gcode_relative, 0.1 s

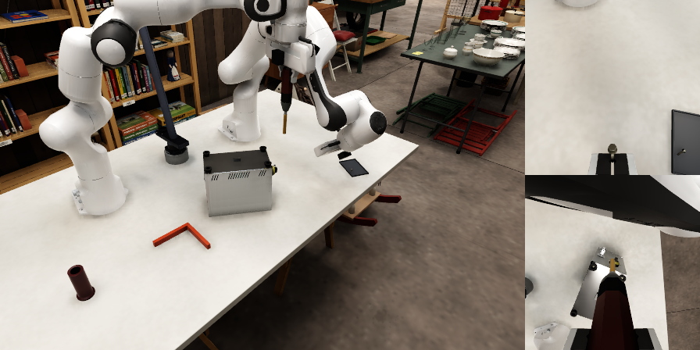R 502 130 467, -1 0 -100, 98 -21 -1, 34. L 566 327 148, -67 20 -72, 28 96 1, 2. Camera 1175 -675 847, -57 58 -58, 72 70 0

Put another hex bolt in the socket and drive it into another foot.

T1 G91 G1 X6.8 Y4.3 Z-1.1 A0.0 B0.0 C0.0 S23.7
T2 G91 G1 X-3.1 Y-10.3 Z5.0 A0.2 B2.9 C7.6 S4.8
